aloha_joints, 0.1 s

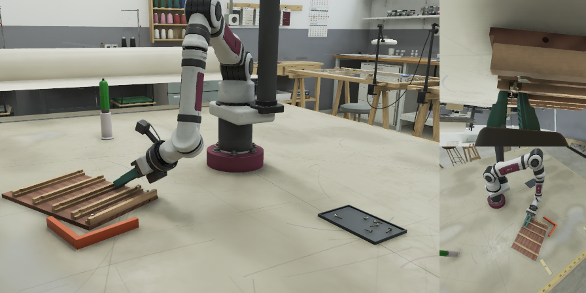R joints -46 58 108 -87 73 -36, 360 86 28, 43 -73 -54, 86 51 0, 12. Camera 574 1058 379, -43 -87 -26, -90 44 0
[-0.795, 1.010, 1.888, -1.521, 1.277, -0.624, 0.15]

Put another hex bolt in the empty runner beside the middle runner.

[-0.805, 0.968, 1.903, -1.499, 1.281, -0.636, 0.15]
